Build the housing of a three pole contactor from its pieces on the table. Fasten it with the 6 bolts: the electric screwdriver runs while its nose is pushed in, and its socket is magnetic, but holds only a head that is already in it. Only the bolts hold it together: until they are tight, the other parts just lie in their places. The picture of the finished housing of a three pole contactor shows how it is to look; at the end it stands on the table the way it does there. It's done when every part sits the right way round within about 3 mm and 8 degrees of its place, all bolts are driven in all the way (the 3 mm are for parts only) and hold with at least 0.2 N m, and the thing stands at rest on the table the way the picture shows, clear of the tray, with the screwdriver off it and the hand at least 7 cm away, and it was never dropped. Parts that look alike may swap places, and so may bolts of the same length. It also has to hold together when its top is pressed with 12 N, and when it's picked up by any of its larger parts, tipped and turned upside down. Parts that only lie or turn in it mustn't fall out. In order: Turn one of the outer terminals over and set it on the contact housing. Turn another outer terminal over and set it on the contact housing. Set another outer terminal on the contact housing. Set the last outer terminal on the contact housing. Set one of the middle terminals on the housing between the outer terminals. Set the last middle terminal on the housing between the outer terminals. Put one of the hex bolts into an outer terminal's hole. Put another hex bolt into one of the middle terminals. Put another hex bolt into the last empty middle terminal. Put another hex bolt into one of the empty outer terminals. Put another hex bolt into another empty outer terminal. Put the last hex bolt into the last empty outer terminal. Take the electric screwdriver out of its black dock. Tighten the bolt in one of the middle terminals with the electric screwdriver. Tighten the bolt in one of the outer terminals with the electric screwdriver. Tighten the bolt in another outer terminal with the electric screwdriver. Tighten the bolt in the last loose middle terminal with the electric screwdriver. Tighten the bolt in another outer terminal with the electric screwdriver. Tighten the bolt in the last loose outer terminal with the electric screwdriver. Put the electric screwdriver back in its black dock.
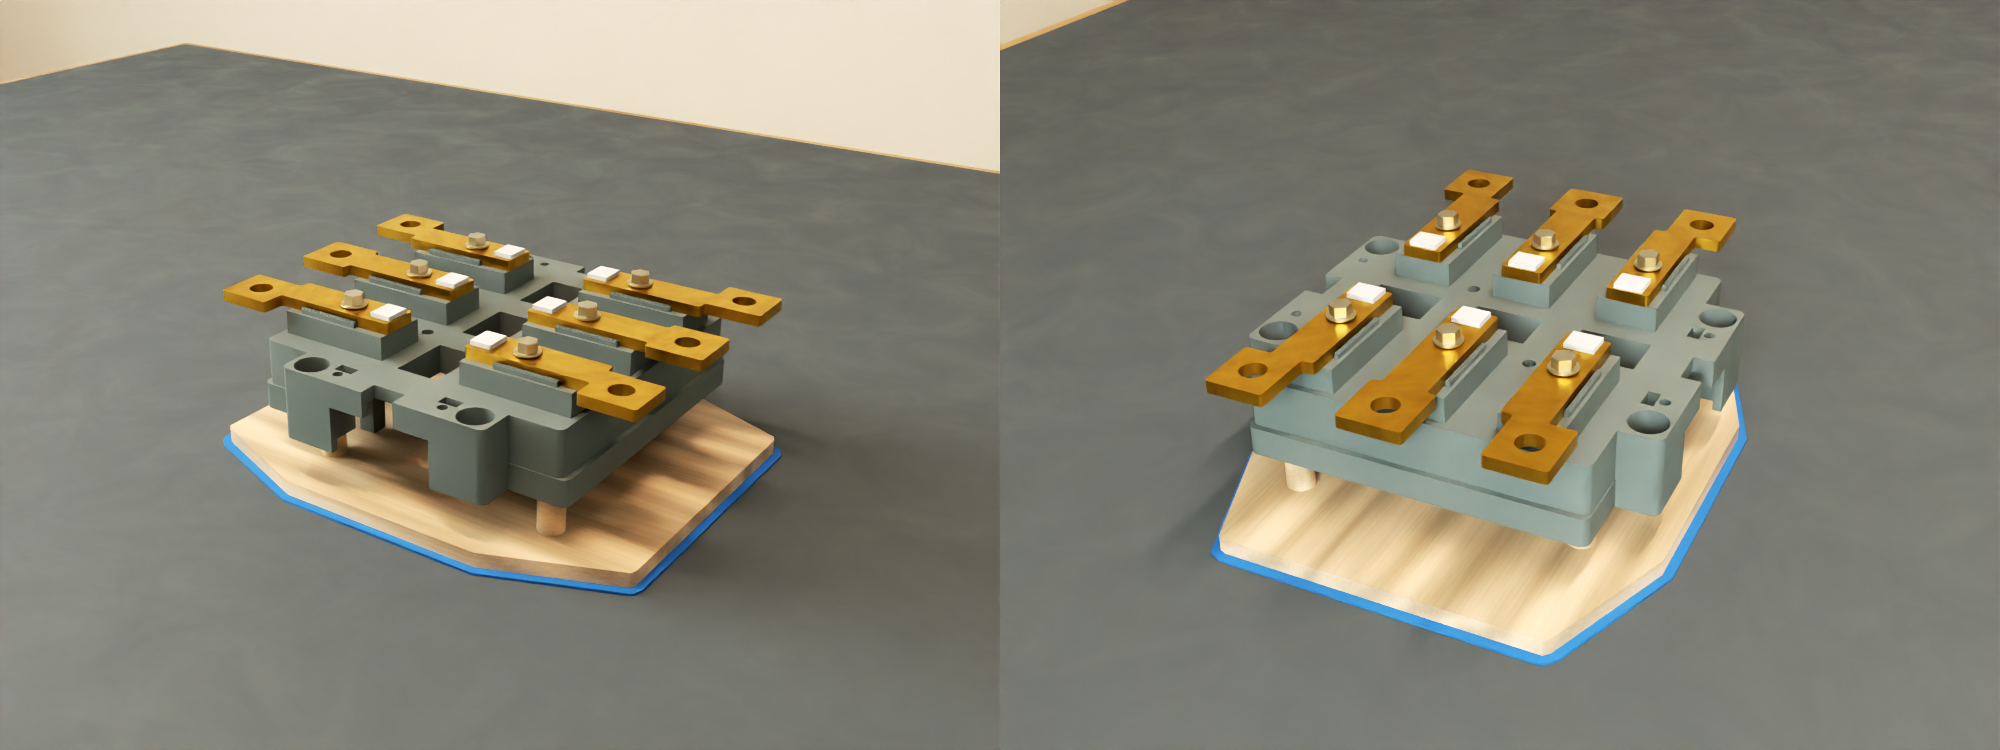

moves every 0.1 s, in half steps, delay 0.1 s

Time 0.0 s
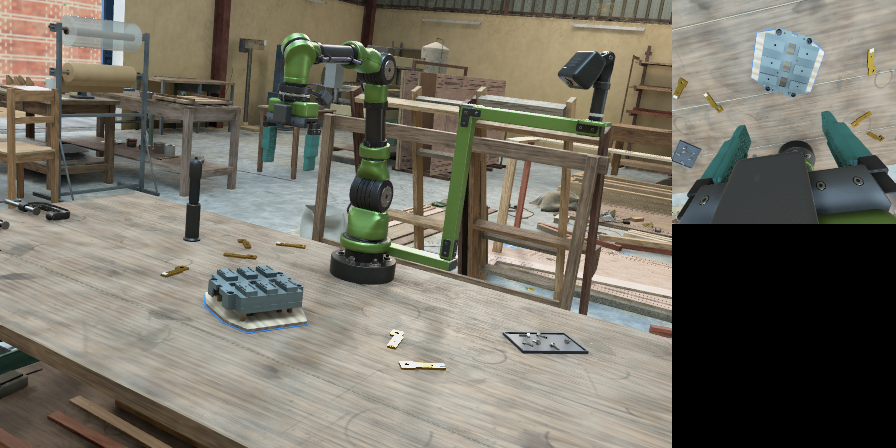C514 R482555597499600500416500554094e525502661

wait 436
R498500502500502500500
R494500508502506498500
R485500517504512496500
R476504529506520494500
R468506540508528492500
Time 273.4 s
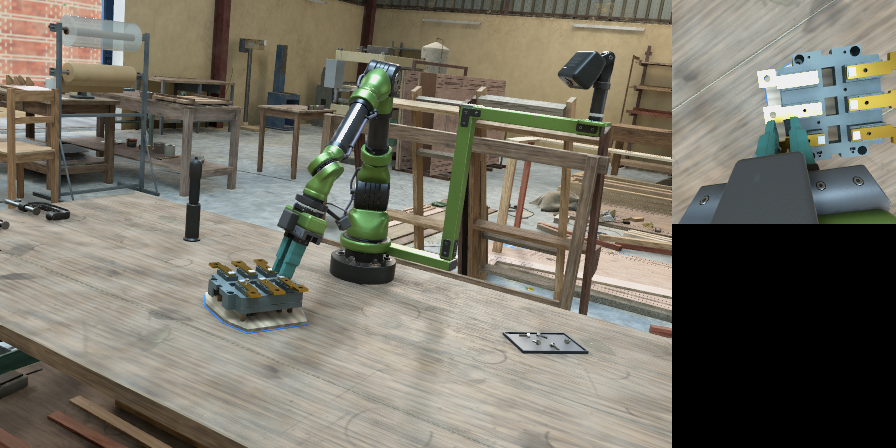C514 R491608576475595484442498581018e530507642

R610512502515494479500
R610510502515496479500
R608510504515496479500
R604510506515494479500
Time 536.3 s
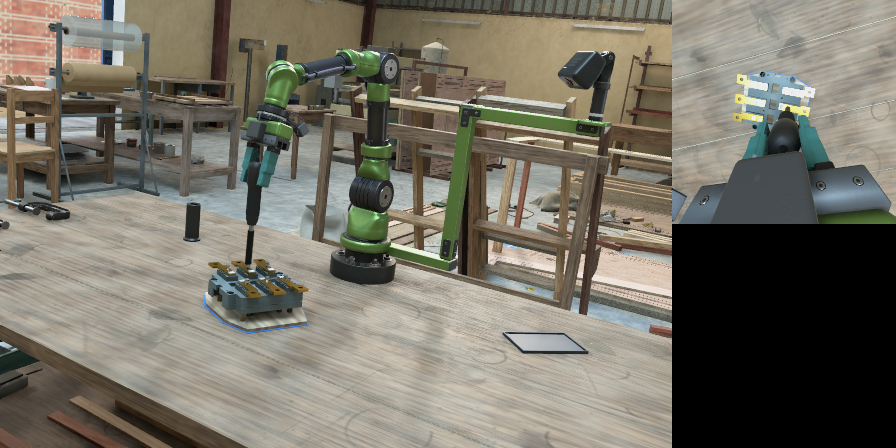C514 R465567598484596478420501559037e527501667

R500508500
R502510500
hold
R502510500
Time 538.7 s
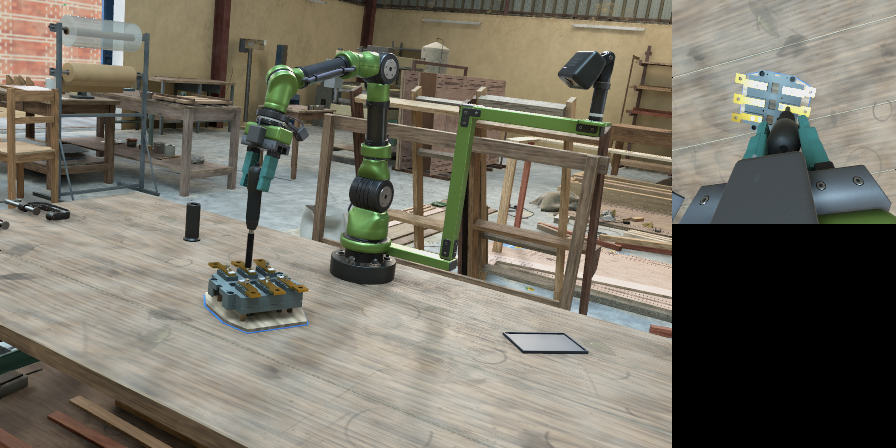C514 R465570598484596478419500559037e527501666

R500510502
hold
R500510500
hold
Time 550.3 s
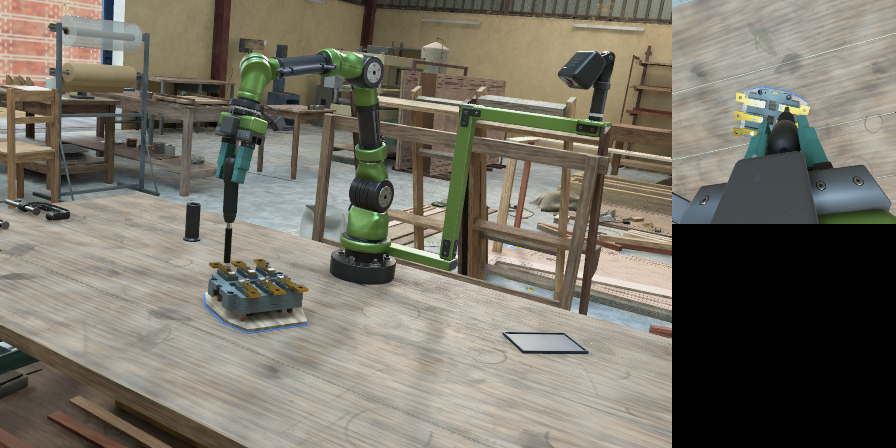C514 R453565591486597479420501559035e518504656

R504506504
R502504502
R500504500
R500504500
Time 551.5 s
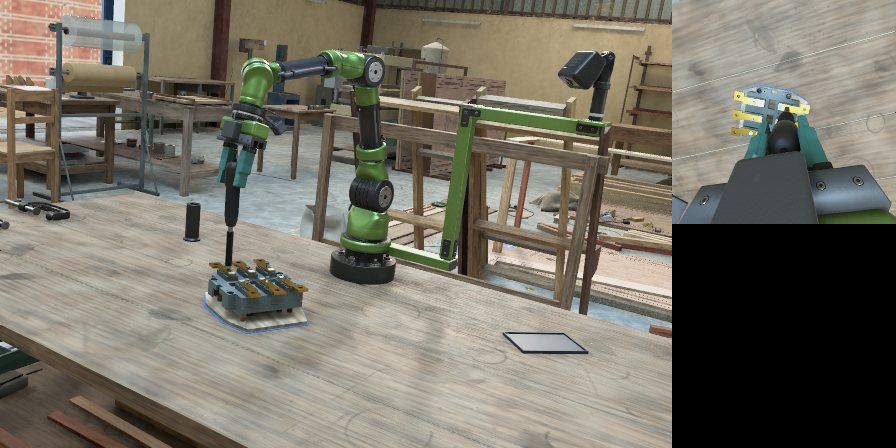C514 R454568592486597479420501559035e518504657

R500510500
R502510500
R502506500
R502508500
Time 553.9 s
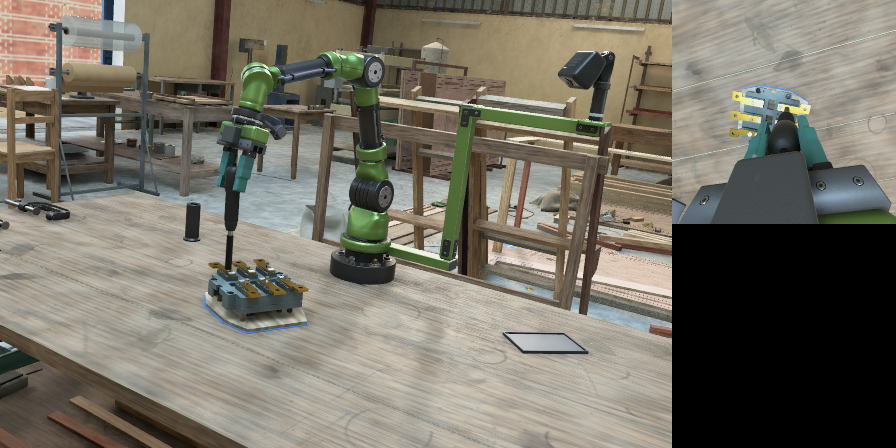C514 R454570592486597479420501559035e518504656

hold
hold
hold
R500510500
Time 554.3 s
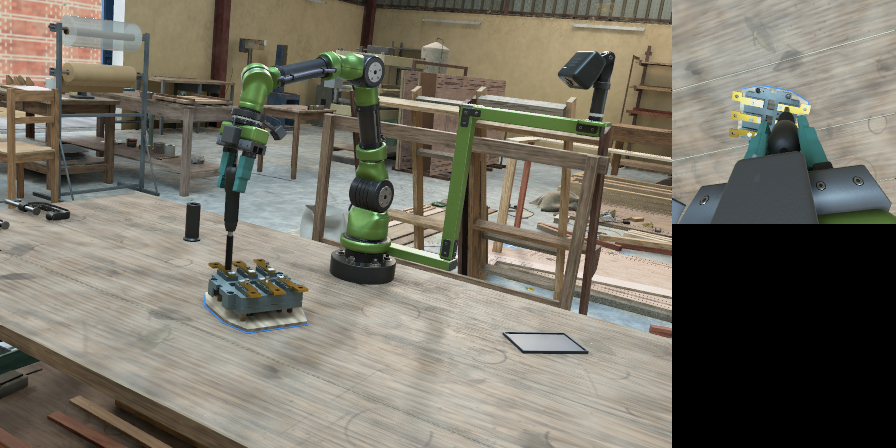C514 R454570592486597479420501559035e518504656

hold
R500510500
hold
hold
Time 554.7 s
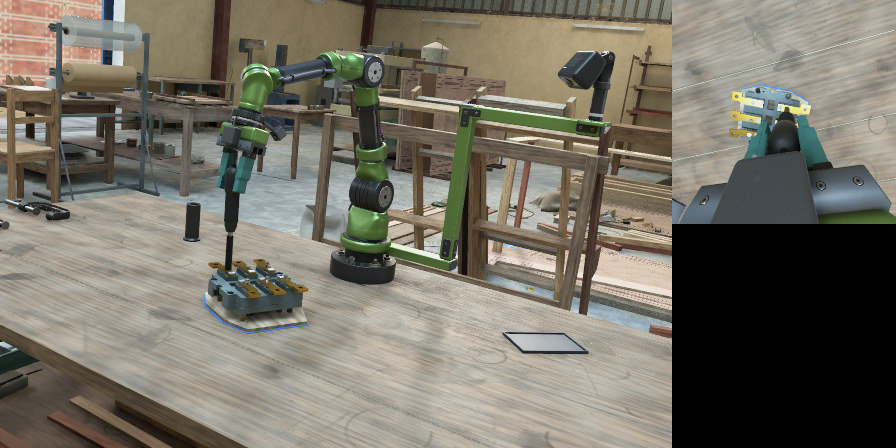C514 R454570592486597479420501559035e518504656

hold
hold
hold
hold
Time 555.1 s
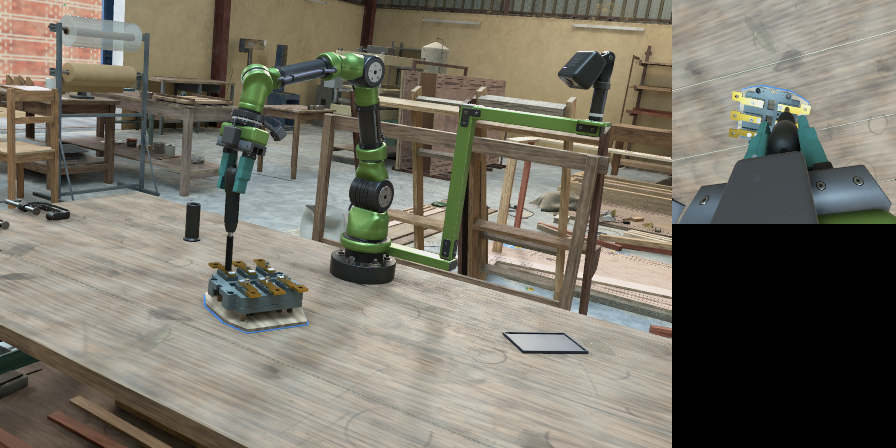C514 R454570592486597479420501559035e518504656

hold
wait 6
R500504500
R500492502
R504478498
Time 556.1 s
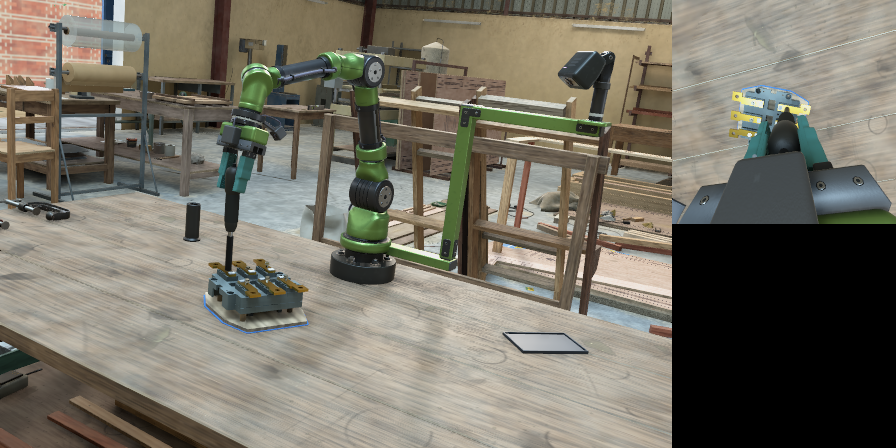C514 R454570592486597479420501559035e518504656

R509464486
R518460469
R527480449
R534496434
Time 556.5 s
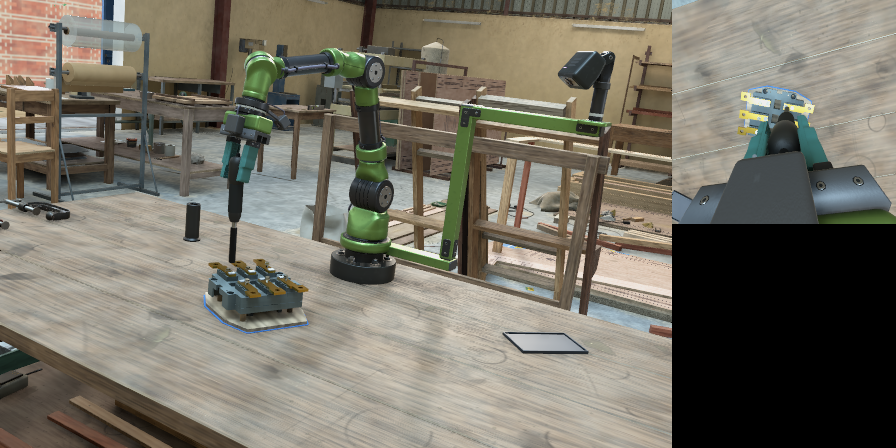C514 R457564587486597480420501559035e518504655

R536500432500500502500
R532500438
R523500453
R514498473
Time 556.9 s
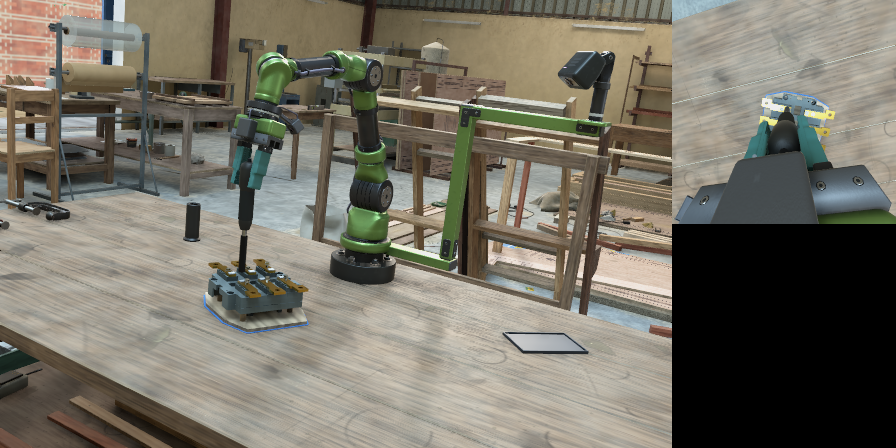C514 R464564572485597480420500560035e517506648

hold
hold
R500498500
hold
hold
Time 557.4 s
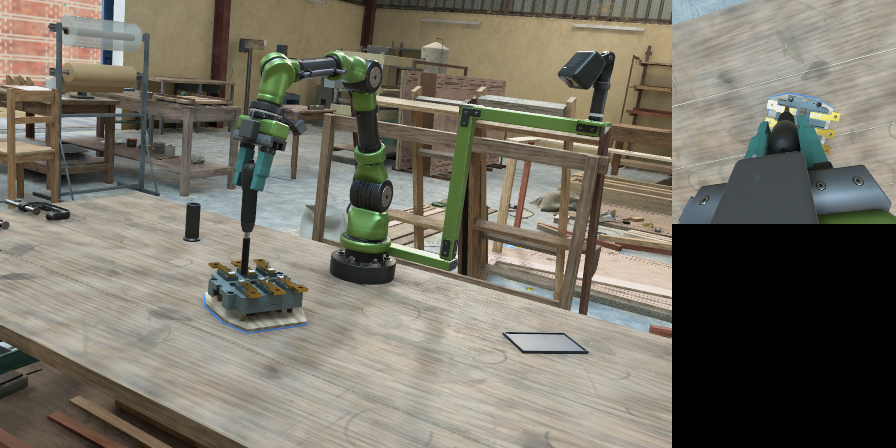C514 R465564571485597480420500559035e517507647

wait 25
R502500502
R506502506
R508504506
R508506506
R506508506
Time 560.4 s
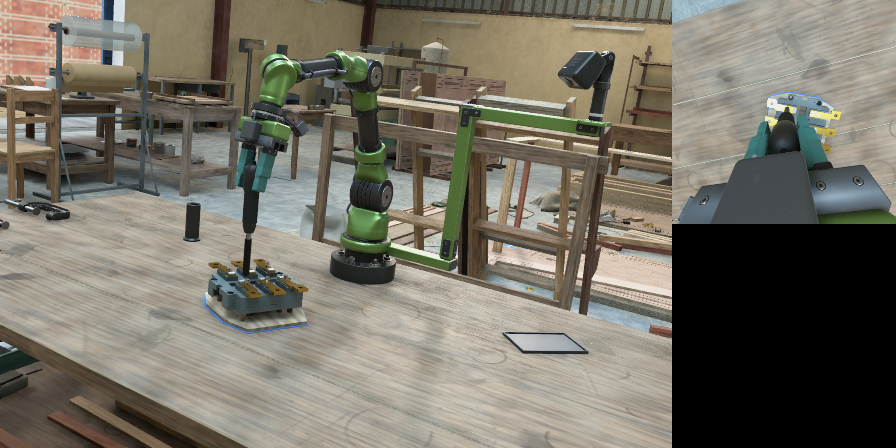C514 R466565572485597479420500559035e518506648

R502506502
R500506500
R500506500
R500504502
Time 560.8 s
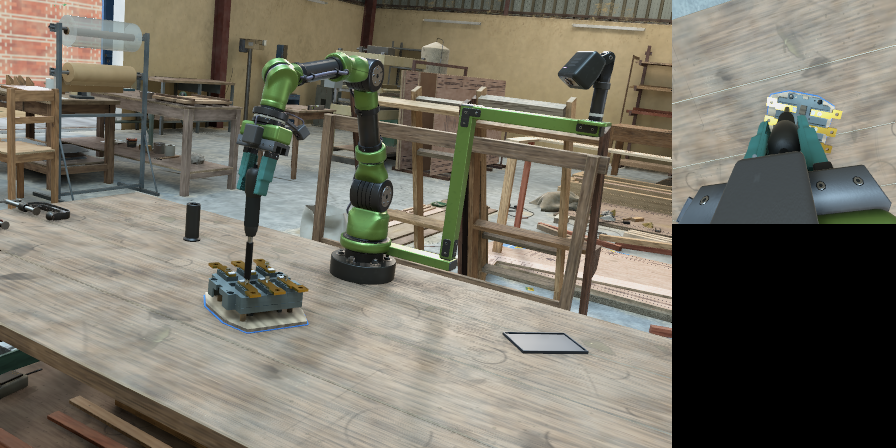C514 R467567572485597479420500559035e518506648

R500502502
hold
R500502502
hold
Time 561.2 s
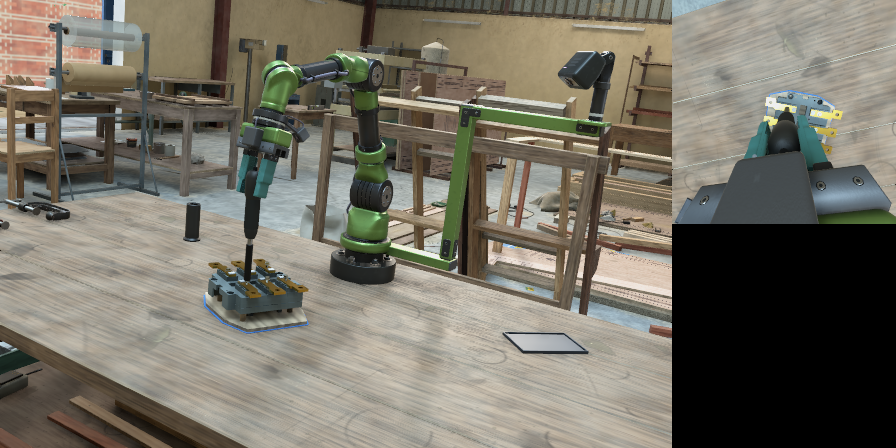C514 R467568573485597480420500559035e518506649

R498502502
hold
R498504500
R498506500
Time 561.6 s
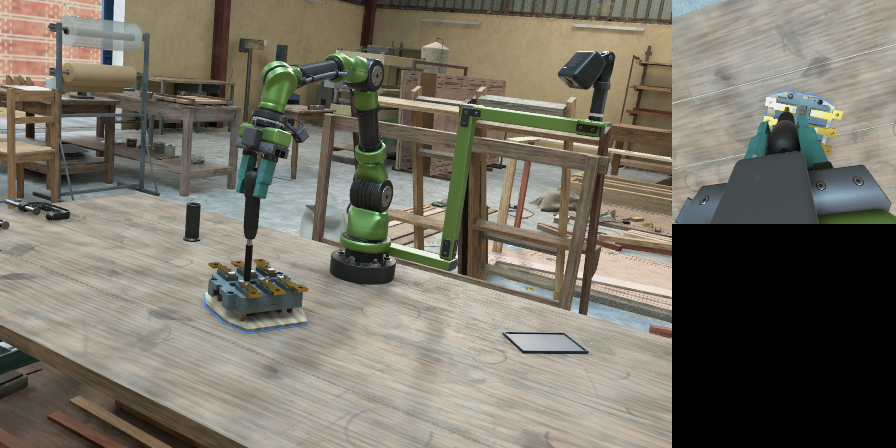C514 R466568573486597479420501559035e518506649

hold
R500506500
R500508500
R500508500
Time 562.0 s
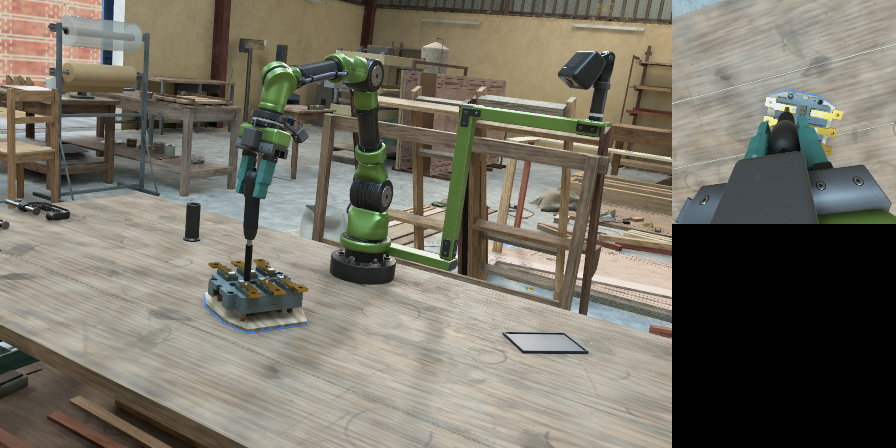C514 R466568573486597479420501560035e518506649

R500508500
R500510500
hold
hold
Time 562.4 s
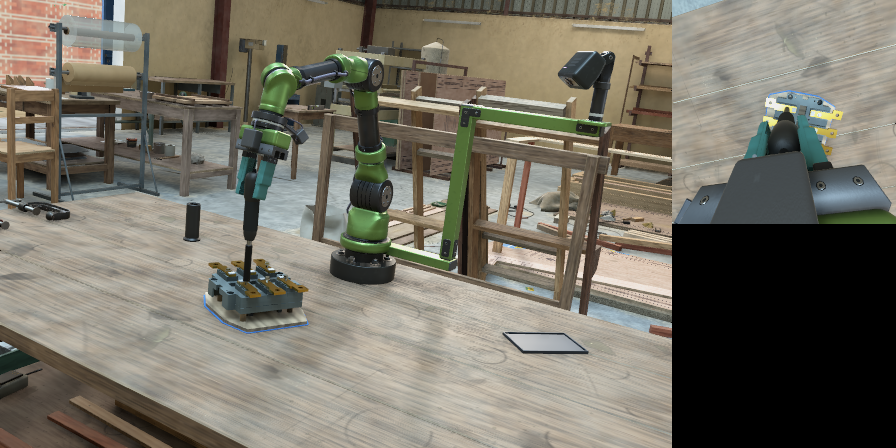C514 R466569573485597479420501559035e518506649

R500508500
hold
hold
R500508500
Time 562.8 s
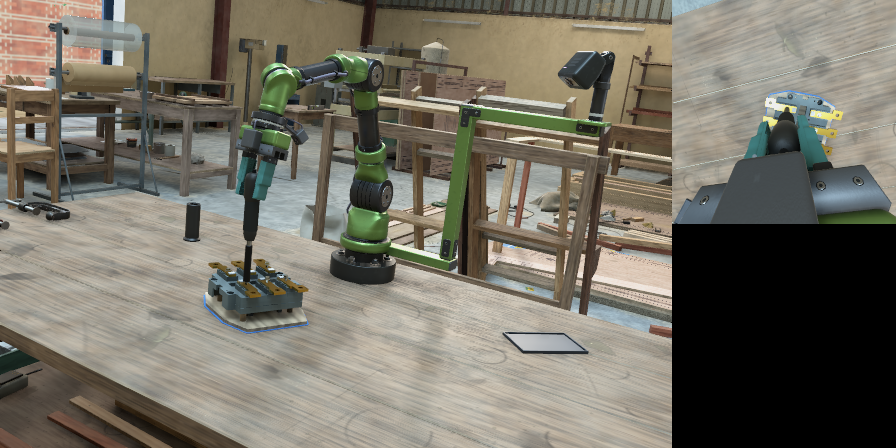C514 R466569573486597479420501559035e518506649

hold
R500510500
hold
hold
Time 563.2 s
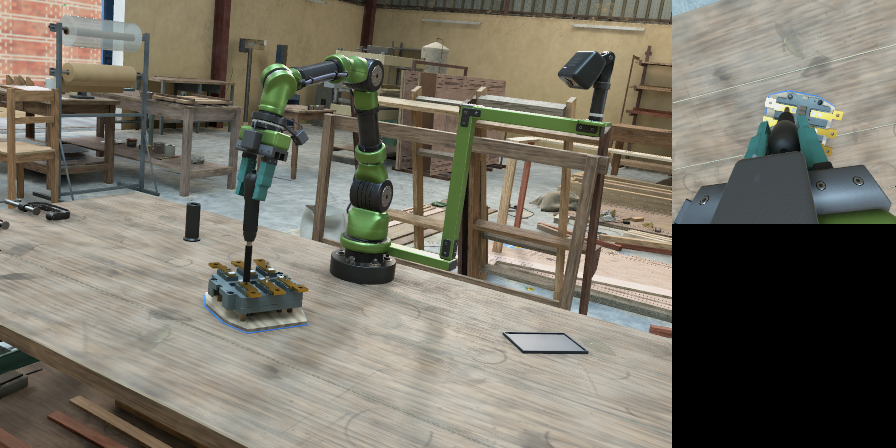C514 R466569573486597479420501559035e518506649

R500508502
R500510502
hold
R502510500
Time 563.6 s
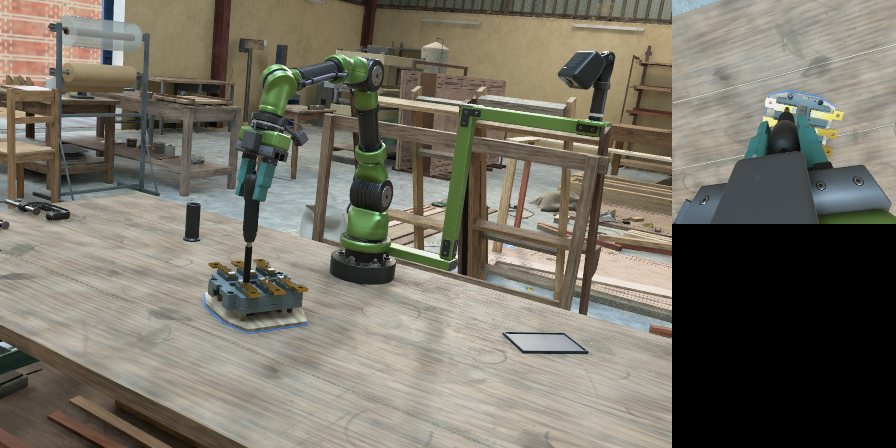C514 R466569573486597479420501559035e518506649

hold
hold
R500510500
hold
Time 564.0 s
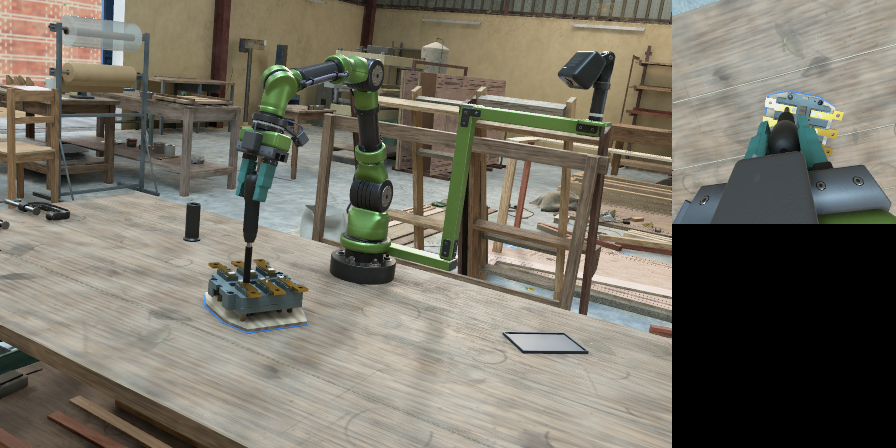C514 R466570573485597479420501559035e518506649

R500512500
hold
hold
R500510500
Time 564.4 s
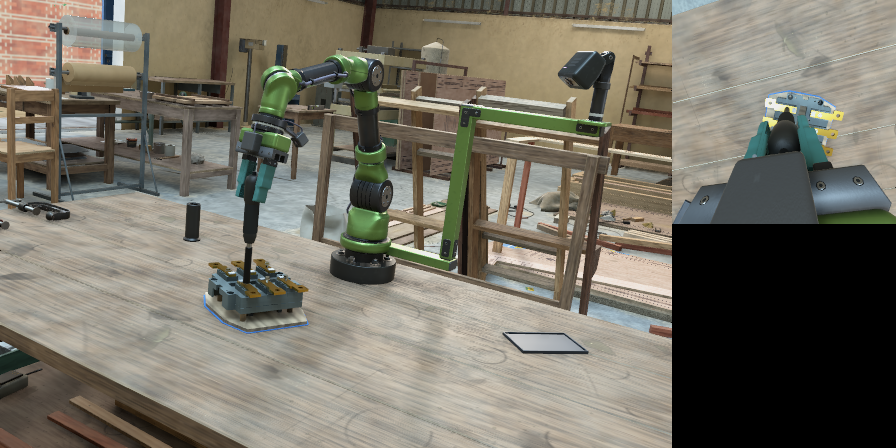C514 R466570573485597479420501559035e518506649

R500512500
hold
hold
R502510500
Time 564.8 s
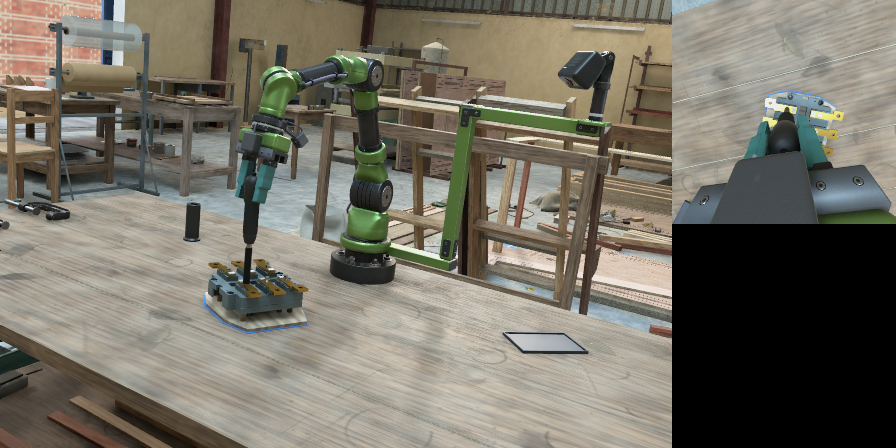C514 R466570573485597479420501559035e518506649

hold
hold
hold
hold
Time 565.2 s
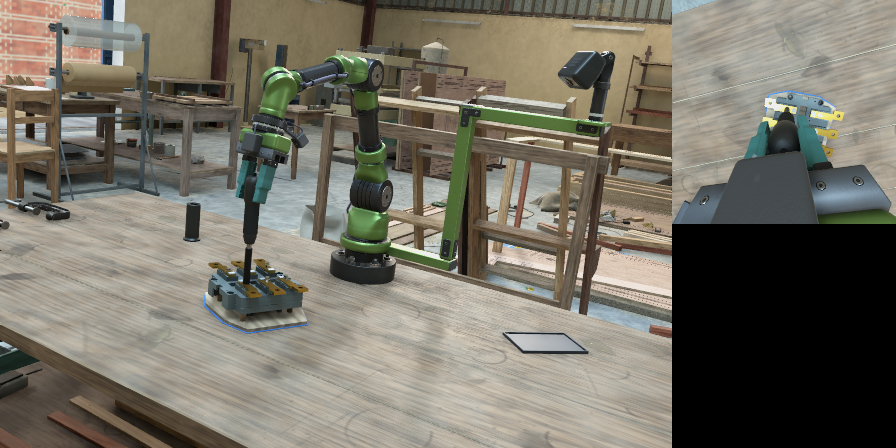C514 R466570573485597479419500559034e518506649

hold
hold
hold
hold
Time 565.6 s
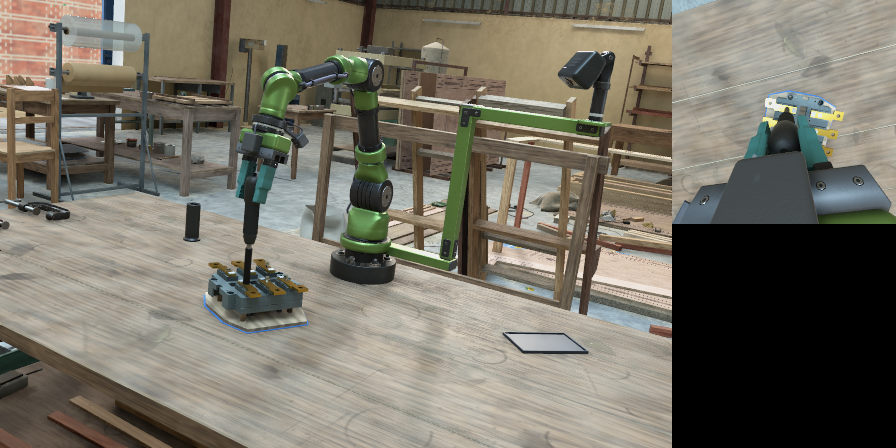C514 R466570573485597479420500559035e518506649

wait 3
R500504500
R500496500
R500482502
R504466504
R518462509
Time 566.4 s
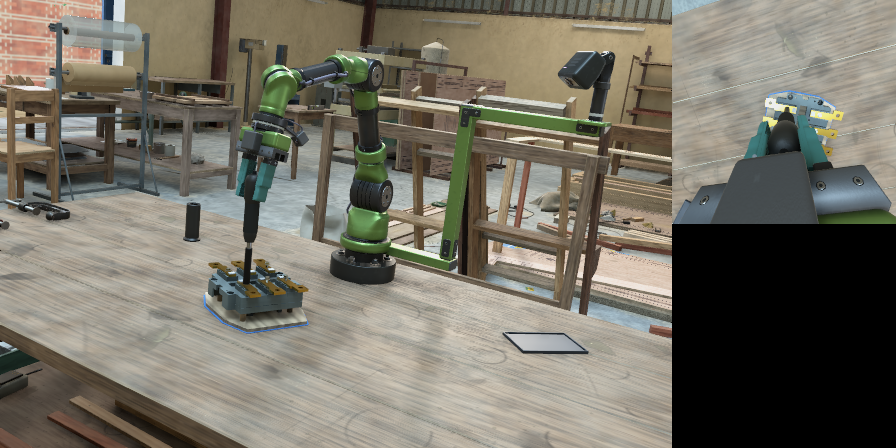C514 R466569573485597479420501559035e518506649

R537480516
R541494520
R531498516
R520498509
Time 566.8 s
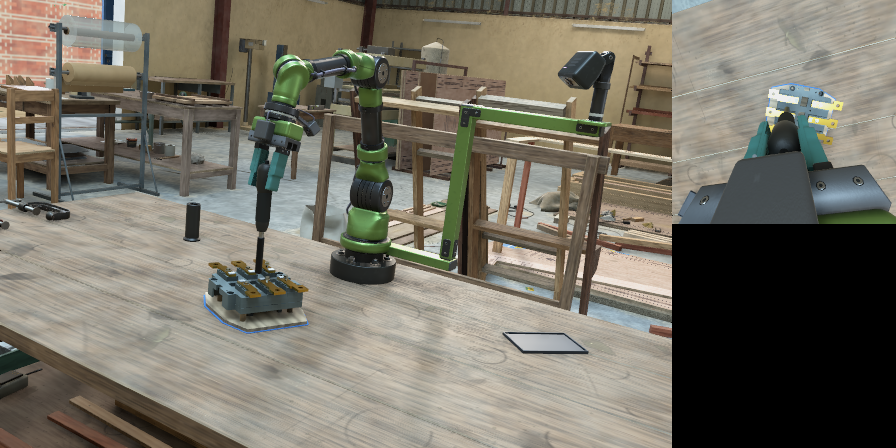C514 R473564576485597479420500559035e522504655

hold
hold
hold
hold
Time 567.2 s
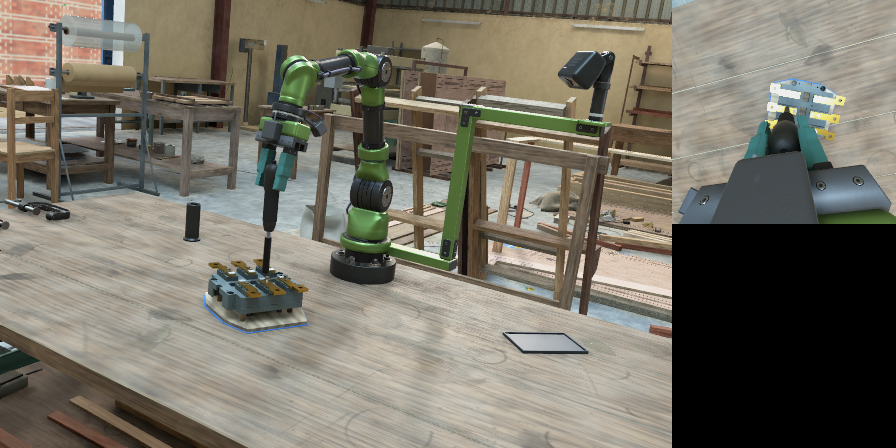C514 R475564577485597480420500559035e523503656

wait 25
R502502504
R504504506
R506504508
R506504508
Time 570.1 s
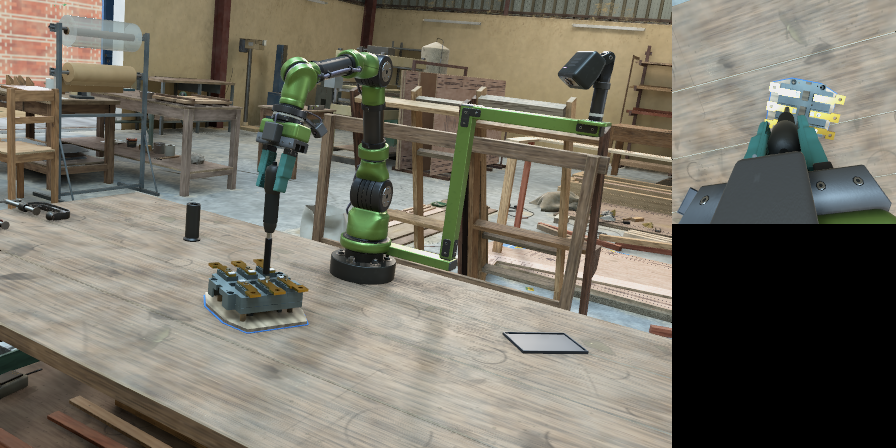C514 R476565578485597479420501559035e523503657

R504506508
R504504504
R502504502
R500504500
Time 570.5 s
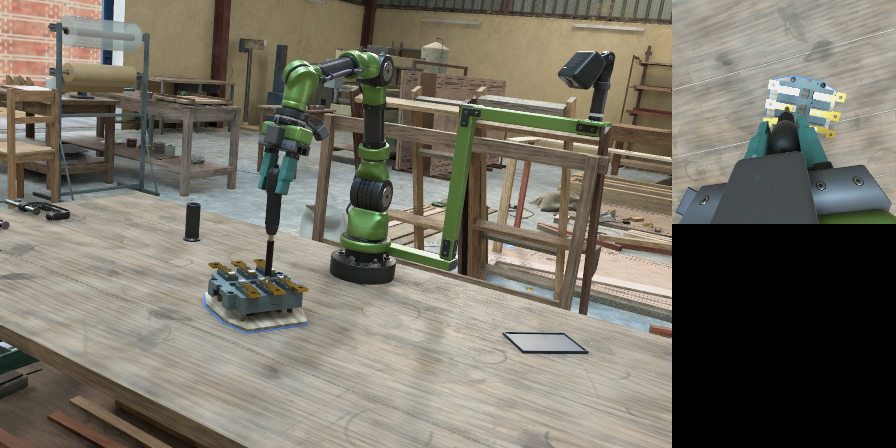C514 R476567579485597479420501559035e524503658

hold
R500502500
R500504500
R500506500
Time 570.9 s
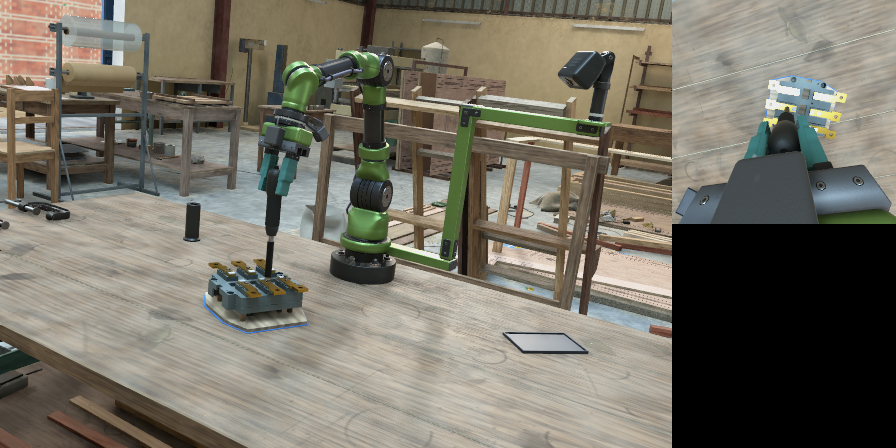C514 R476567579485597479420501559035e524503658

hold
R498508500
hold
R498508500
R500510500
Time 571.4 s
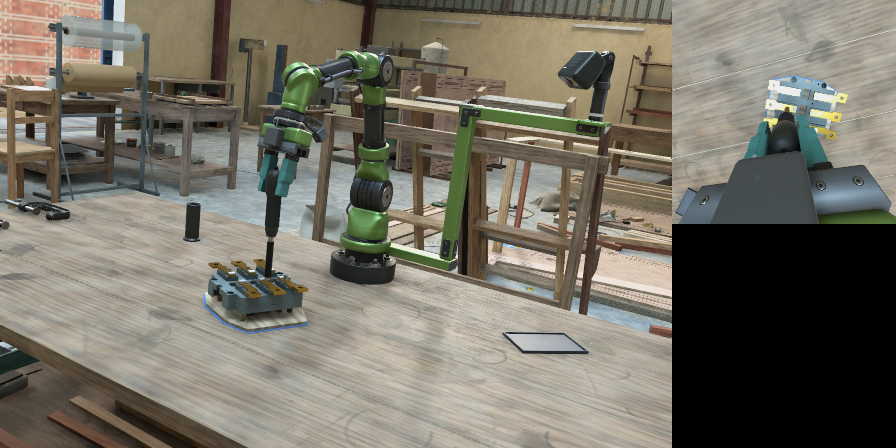C514 R476567579485597479420500560035e524503657

hold
R504510500
hold
R504510500
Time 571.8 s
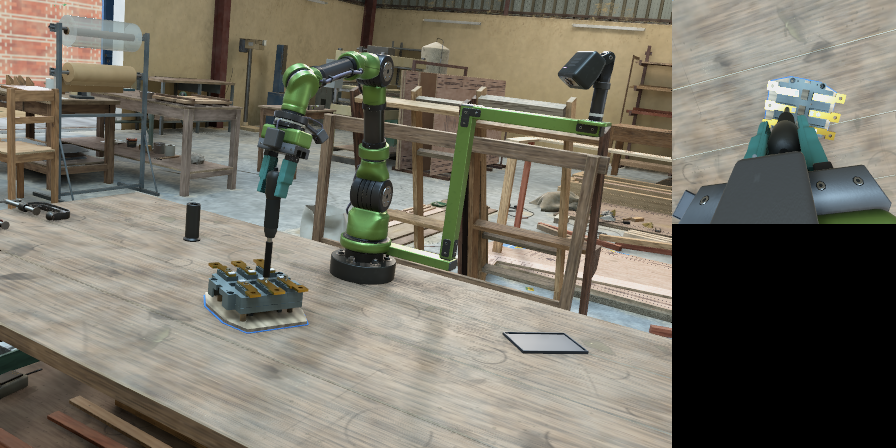C514 R476568579484597479420500560035e524503657

hold
R502512498
hold
hold
R502512498
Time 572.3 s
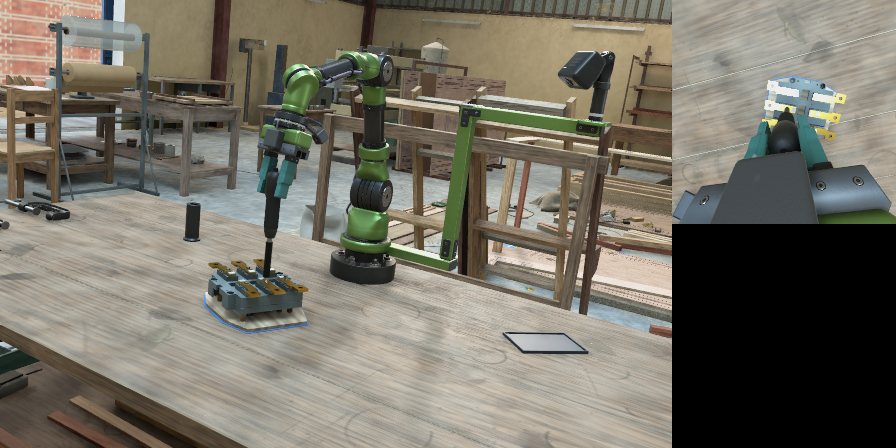C514 R476568579484597480420500560035e524503657

hold
R504514500
hold
R502516498
R502516498
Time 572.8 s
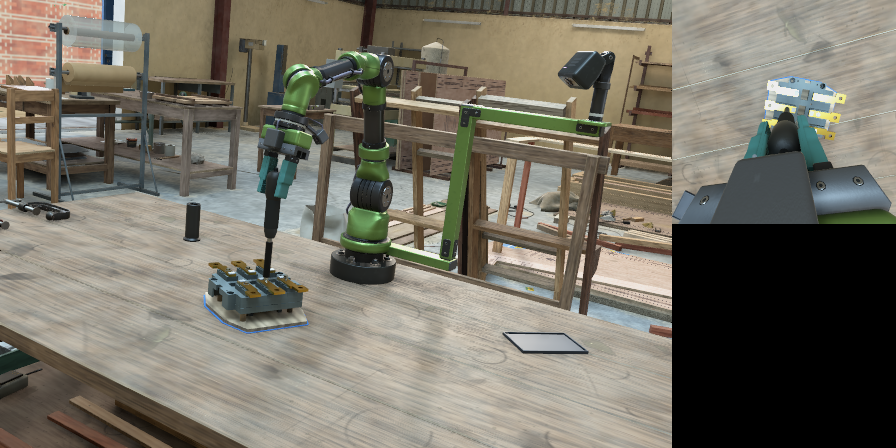C514 R476568579484597480420499560035e524503657

R500498500500500500500
R502498500
hold
hold
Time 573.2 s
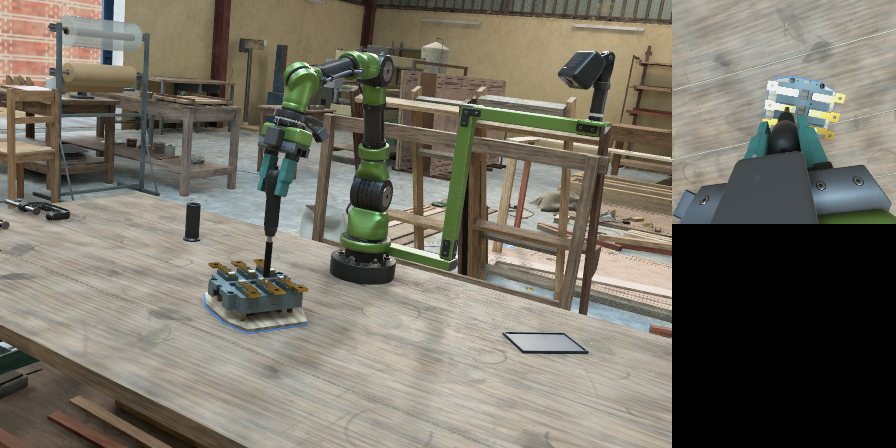C514 R476567579484597480420499560035e524503657

hold
hold
R500504500498500498500
R500496500
R502486498
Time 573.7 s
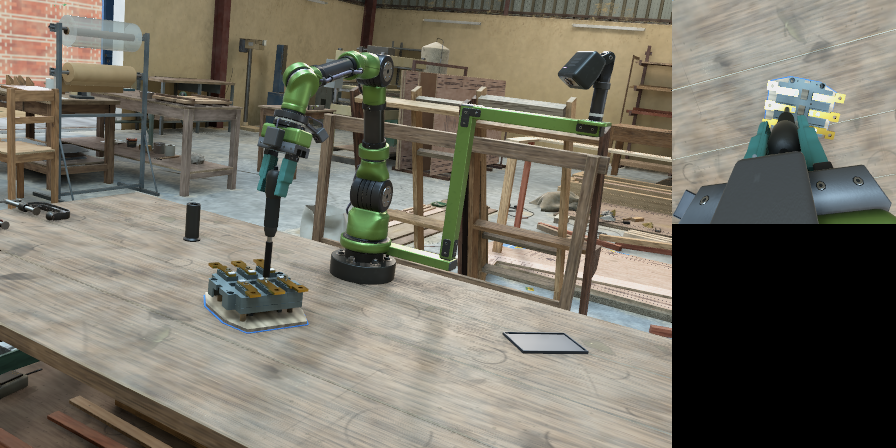C514 R476567579485597480420500560035e524503657

R498484494500500498500
R491488487
R491494487
hold
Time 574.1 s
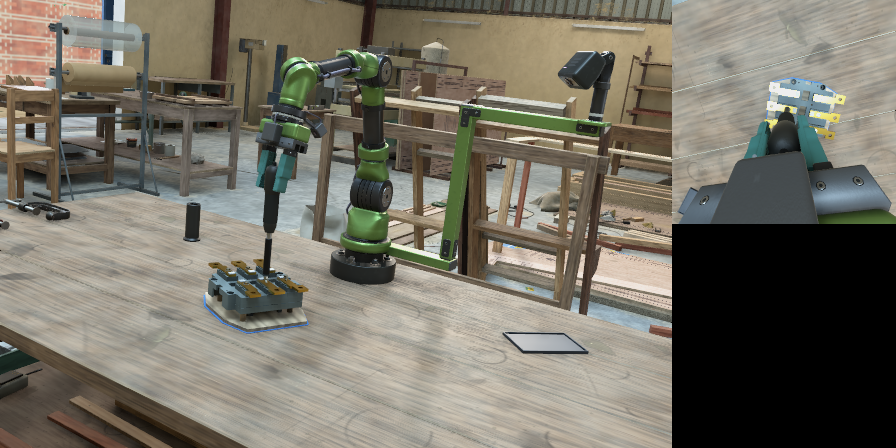C514 R475565577486597480420500560035e523503656

hold
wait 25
R498500502
R495500510
R493502518
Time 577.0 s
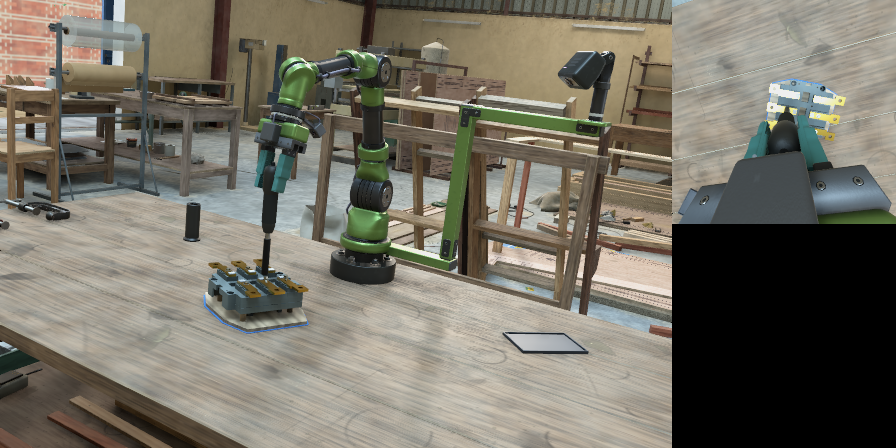C514 R474565578486597480420500560035e523503656

R491504522
R491508522
R495510514
R500512504
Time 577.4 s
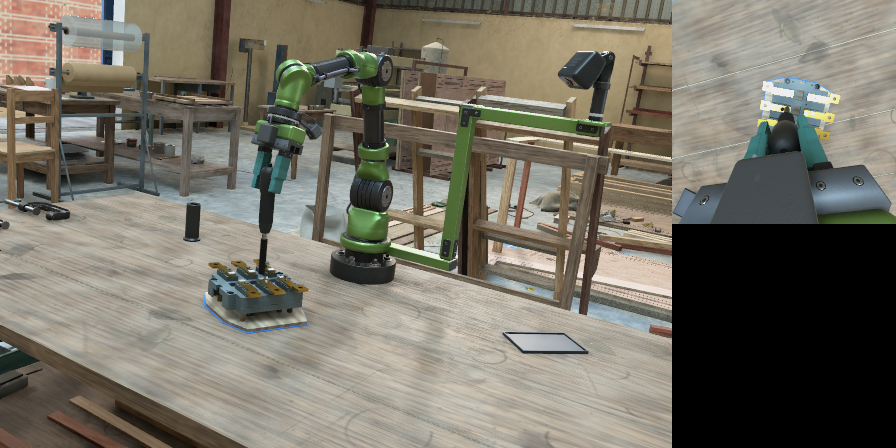C514 R473567582485597480420500560035e523503658

hold
hold
R502498498
R504498496
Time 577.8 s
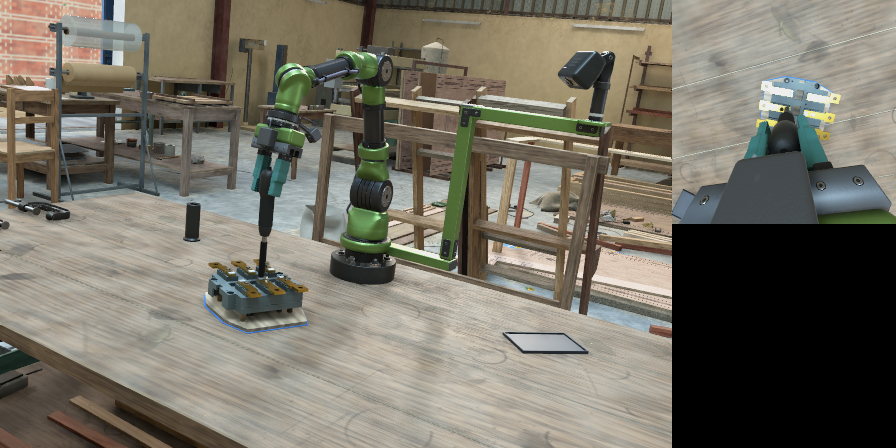C514 R473568582485597480420500560035e523503658

R506500496
R506500496
R506498496
R506498494
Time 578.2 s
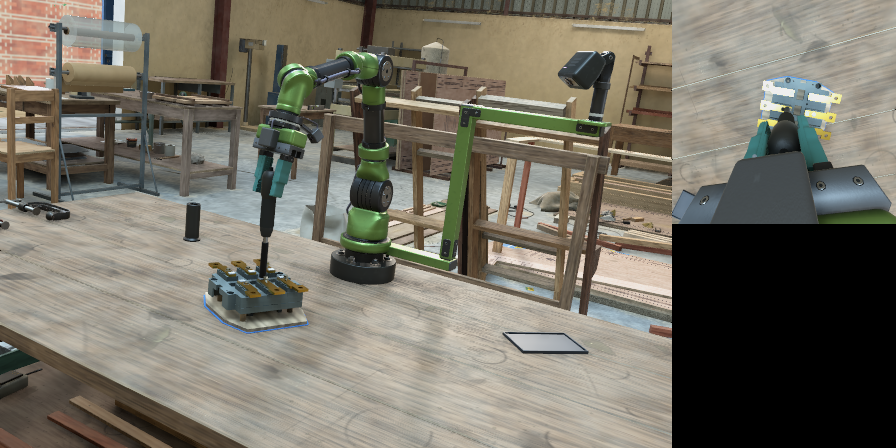C514 R474568581485597480420500560035e523503658

R504500496
R502500500
R500494502
R500488500
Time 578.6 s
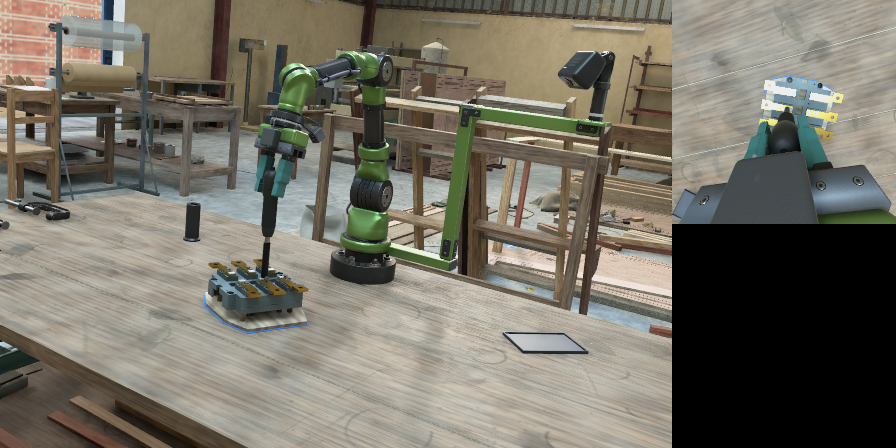C514 R475568581485597480420500560035e524503657

R498484492
R501486484
R503488484
R501490486
